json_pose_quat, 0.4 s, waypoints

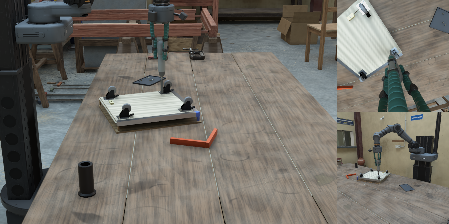R 577 -251 204, -1 2 -100, -45 89 2, 33. Base. Camera 598 -2219 649, 0 94 -33, 100 0 -1
{"arm": {"position": [0.577, -0.251, 0.204], "rotation": [0.001, 0.230, -0.973, -0.010], "gripper": 0.033}, "base": [0.000, 0.000, 0.000]}

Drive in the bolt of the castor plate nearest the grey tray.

{"arm": {"position": [0.576, -0.251, 0.205], "rotation": [0.001, 0.263, -0.965, -0.014], "gripper": 0.019}}
